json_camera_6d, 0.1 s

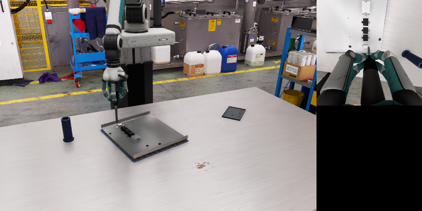R -196 -33 1274, 0 94 34, -96 -10 27, 22, tips 0 -19 146, 20 -7 146, 11 16 145, -10 15 146, -17 -5 145. Base. Camera 650, 0 -91 -40
{"arm": {"position": [-0.196, -0.033, 1.274], "rotation": [-0.288, 0.328, -0.900, -0.957, -0.096, 0.272], "gripper": 0.022, "thumb": [0.000, -0.019, 0.146], "index": [0.020, -0.007, 0.146], "middle": [0.011, 0.016, 0.145], "ring": [-0.010, 0.015, 0.146], "little": [-0.017, -0.005, 0.145]}, "base": [0.000, 0.000, 0.000]}

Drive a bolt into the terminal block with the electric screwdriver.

{"arm": {"position": [-0.196, -0.032, 1.275], "rotation": [-0.289, 0.328, -0.899, -0.957, -0.096, 0.272], "gripper": 0.023, "thumb": [0.001, 0.011, 0.125], "index": [-0.023, 0.011, 0.102], "middle": [-0.011, -0.022, 0.106], "ring": [0.015, -0.018, 0.110], "little": [0.019, 0.007, 0.114]}, "base": [0.000, 0.000, 0.000]}
